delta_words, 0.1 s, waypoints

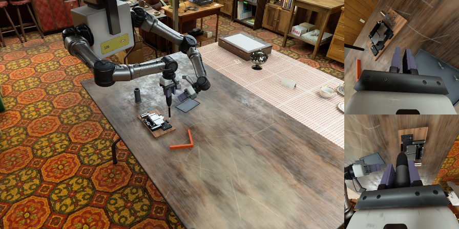R -32 828 1255, -1 100 1, -79 0 -61, 32. L 32 992 1434, -83 52 -18, 21 61 76, 10. Base. Camera 1083, -1 62 79, 100 2 0

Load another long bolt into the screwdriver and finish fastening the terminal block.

R left 3 down 24 near 10 ccw 1 close 32 L right 1 down 1 away 1 tipnear 11 cw 9 tipright 6 B500500500
